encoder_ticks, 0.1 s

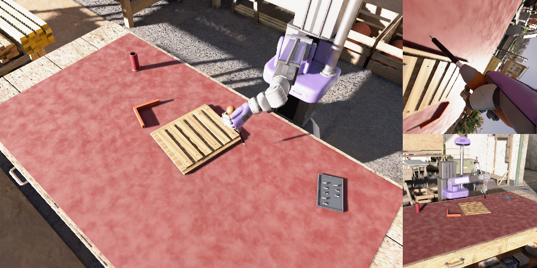R joints -18 106 111 -51 -78 -33, 698 22 172, 7 -92 -38, 90 22 -38, 0, tips 36 65 102, 19 31 73, 6 29 74, -8 26 69, -20 27 70. Torso joints 400. Base. Camera 1391 502 1092, -48 -41 -77, -64 77 0
1844,3255,111,1471,1165,1671,0,36,65,102,19,31,73,6,29,74,-8,26,69,-20,27,70,400,0,0,2048

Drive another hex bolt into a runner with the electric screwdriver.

1875,3244,109,1464,1175,1647,0,34,71,99,19,30,61,6,29,73,-8,29,52,-18,27,52,400,0,0,2048
